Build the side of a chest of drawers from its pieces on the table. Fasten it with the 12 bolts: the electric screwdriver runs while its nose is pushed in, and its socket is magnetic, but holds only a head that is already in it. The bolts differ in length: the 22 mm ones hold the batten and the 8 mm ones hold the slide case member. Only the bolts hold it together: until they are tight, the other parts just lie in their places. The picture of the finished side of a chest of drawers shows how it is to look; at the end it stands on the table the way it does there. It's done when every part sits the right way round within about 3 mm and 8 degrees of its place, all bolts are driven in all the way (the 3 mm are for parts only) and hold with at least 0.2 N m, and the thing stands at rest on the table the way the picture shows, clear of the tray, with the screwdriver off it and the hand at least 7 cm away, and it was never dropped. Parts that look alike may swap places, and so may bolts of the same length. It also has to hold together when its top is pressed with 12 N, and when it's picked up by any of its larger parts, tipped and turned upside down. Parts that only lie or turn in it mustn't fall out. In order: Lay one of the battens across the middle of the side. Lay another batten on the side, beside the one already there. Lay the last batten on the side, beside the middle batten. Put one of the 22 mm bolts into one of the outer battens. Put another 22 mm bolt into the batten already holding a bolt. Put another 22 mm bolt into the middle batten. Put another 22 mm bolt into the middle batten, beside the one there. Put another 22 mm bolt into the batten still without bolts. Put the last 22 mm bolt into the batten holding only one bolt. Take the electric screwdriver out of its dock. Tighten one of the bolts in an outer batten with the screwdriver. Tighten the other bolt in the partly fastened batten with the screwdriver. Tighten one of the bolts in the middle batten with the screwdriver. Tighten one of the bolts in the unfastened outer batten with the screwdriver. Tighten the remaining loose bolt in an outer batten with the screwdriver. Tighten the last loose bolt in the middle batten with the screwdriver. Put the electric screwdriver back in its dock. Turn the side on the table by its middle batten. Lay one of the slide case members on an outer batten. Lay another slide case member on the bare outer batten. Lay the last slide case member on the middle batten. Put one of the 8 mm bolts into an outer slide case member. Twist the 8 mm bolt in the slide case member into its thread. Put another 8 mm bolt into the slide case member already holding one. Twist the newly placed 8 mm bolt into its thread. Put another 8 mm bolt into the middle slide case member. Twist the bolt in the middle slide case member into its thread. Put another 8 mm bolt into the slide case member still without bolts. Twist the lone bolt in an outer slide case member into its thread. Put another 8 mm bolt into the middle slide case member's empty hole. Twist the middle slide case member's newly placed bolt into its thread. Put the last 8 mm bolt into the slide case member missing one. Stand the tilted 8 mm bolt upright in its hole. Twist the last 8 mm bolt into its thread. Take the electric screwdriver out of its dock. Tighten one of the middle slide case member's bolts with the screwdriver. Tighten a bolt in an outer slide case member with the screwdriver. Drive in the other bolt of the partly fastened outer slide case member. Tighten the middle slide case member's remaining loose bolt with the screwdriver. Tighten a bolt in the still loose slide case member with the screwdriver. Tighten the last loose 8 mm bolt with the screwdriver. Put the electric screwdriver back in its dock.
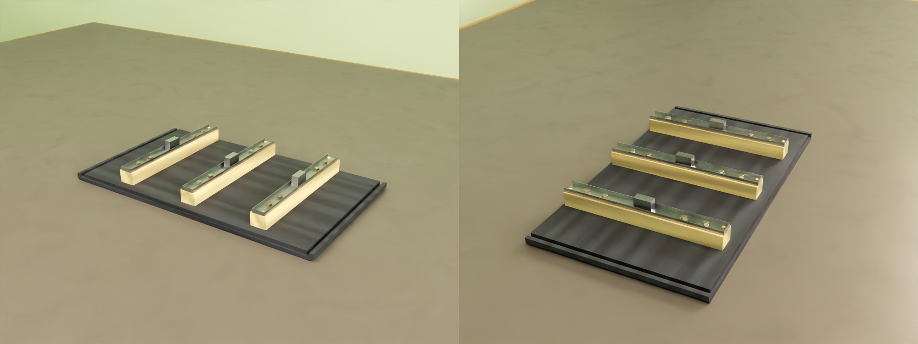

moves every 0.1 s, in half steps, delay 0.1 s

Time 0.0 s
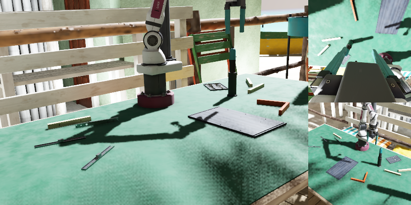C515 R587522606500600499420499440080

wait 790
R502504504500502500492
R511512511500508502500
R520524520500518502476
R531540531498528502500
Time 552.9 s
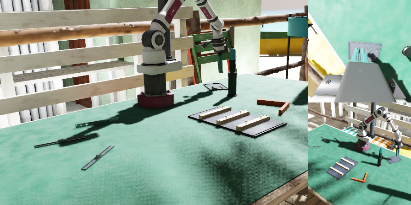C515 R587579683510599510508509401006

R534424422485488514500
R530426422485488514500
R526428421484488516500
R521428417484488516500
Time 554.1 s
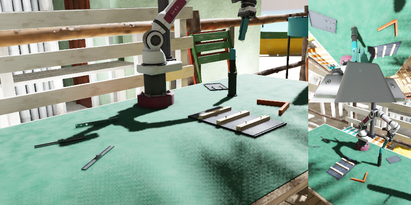C515 R600531627476594478539488409006

R483472393478482522500
R478482392478482524500
R472496392478480524500
R465510397478480524500
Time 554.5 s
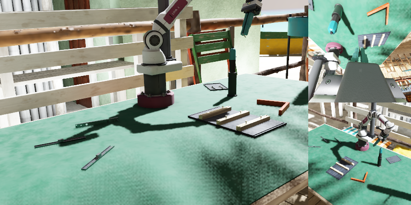C515 R596525605466586462552484416006

R461520402478480522500
R458530404478480522500
R452542409480482522500
R451552415482482522500
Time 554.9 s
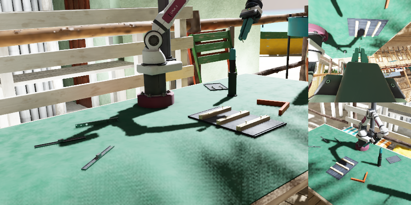C515 R588529583459573445566483427006

R448558425482482520500
R447564433482482518500
R445572439484484518500
R444576446486484518500
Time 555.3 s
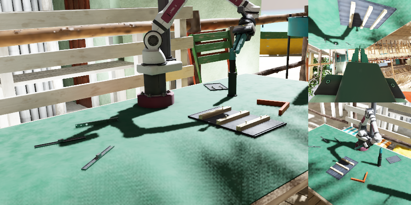C515 R577541567457558431577485438006

R443578454486484518500
R443580458486484518500
R443584460488486517500
R442586462488486517500
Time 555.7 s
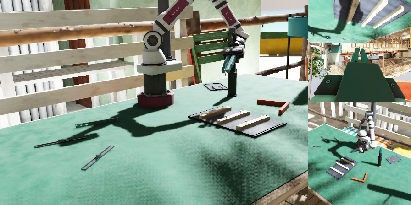C515 R566555557458545421585488448006

R440586464488486517500
R442584468490488515500
R453578475491490511500
R468568483495492509500
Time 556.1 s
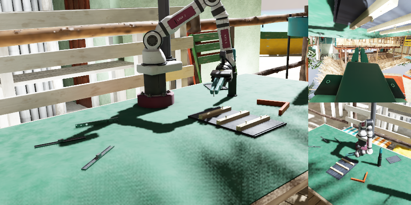C515 R553575548461530413591496458006

R483550492
R496532498
R500516500
R500506500500500500500
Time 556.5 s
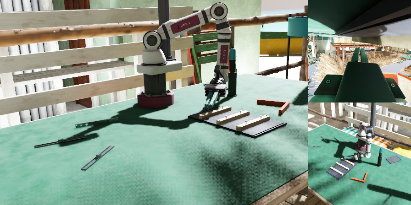C515 R548586546463526411592499462006

hold
hold
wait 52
R500502502
R500504502
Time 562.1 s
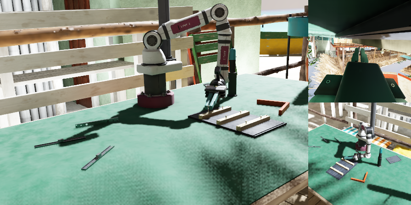C515 R548587546463526411592498462006

R500506502
R500506502
hold
hold
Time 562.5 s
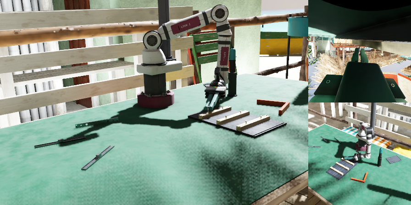C515 R548588546463526411592499462006

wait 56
R500502498
R500504498
hold
hold
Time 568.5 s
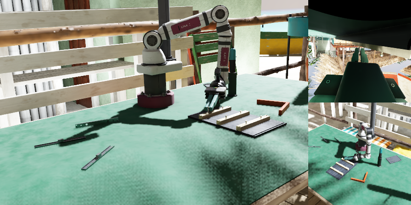C515 R548588546463526411592499462006

hold
hold
hold
hold
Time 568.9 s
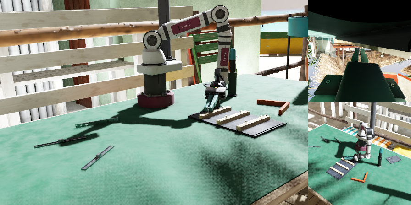C515 R548589546463526411592499462006

hold
hold
hold
hold
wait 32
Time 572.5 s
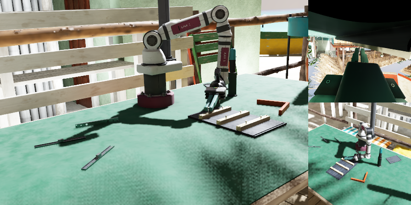C515 R548589546463526411592499462006

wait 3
R498504498
hold
R500504498
R500502500500500500515
R500500500500500500505
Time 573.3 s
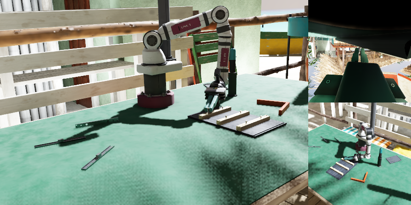C515 R548589546463526411592498462006

hold
hold
hold
hold
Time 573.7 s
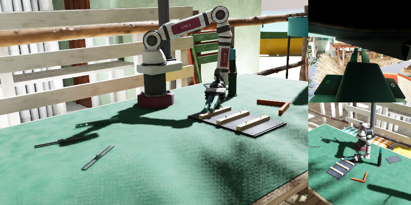C515 R548589546463526411592499462011

hold
hold
hold
hold
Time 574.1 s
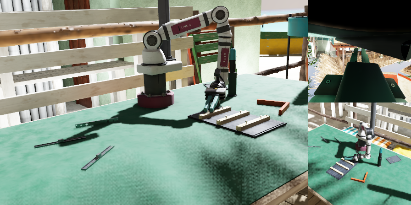C515 R548589546463526411592499462011

hold
hold
hold
hold
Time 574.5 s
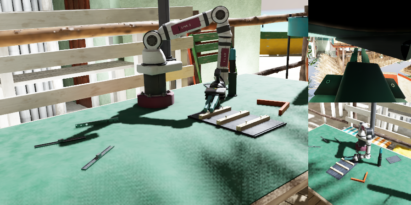C515 R548589546463526411592499462011

hold
hold
hold
hold
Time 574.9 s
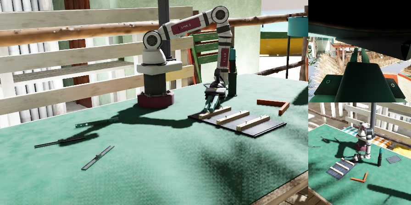C515 R548589546463526411592499462011

hold
hold
hold
hold
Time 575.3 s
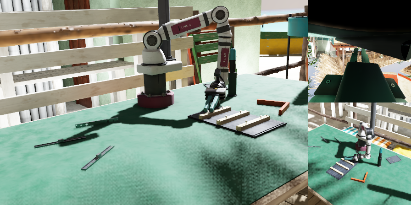C515 R548589546463526411592499462011

hold
hold
hold
hold
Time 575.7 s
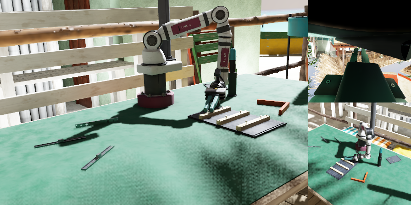C515 R548589546463526411592499462011

hold
hold
hold
hold
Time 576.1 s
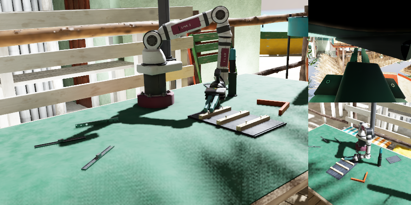C515 R548589546463526411592499462011

hold
hold
hold
hold
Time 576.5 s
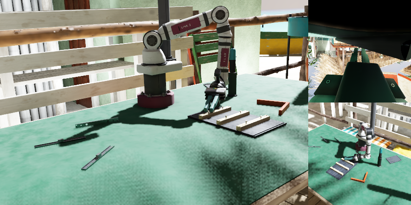C515 R548589546463526411592499462011

hold
hold
hold
hold
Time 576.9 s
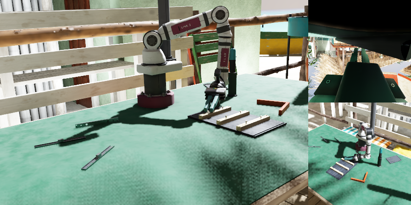C515 R548589546463526411592499462011

hold
hold
hold
hold
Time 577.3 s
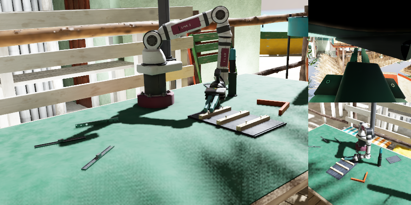C515 R548589546463526411592499462011

hold
hold
hold
R500488500
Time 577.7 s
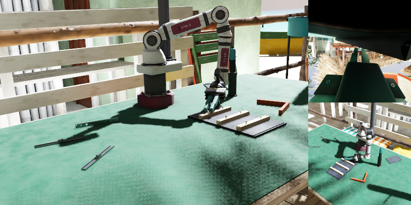C515 R548589546463526411592499462011

R500470504502500498515
R508454519509504491500
R518442538516508484533
R526436560525512475500
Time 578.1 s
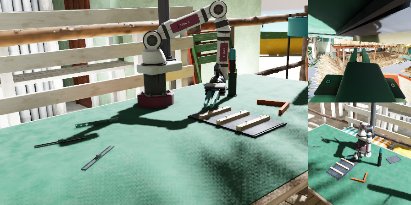C515 R549584548463530412592497461021

R530436575533516468515
R533436583536518464500
R535438585538520464500
R535440587538520464500
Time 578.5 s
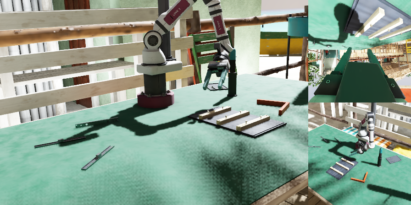C515 R554571560464552423587488452050

R536440591538520464500
R538440594540520463500
R542440596542520461500
R544440596542520461500
